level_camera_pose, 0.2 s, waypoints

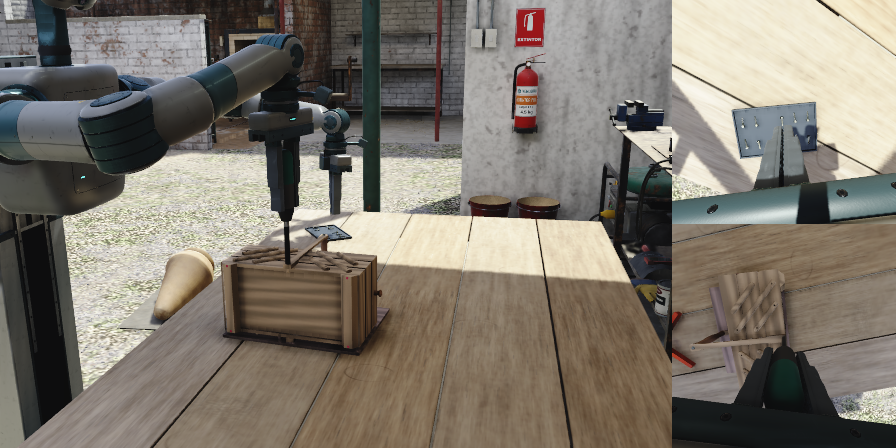R -97 289 1210, 0 100 0, -55 0 -83, 32. L -10 495 1960, -2 100 -6, 42 -5 -91, 2. Base. Camera 1329, 0 26 96, 100 2 0
R476572553500600500445500417032 L497624740498600494542495409002 B500500500

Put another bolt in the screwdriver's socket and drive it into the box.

R476573552500600500445500417023 L496617724493596474553482417000
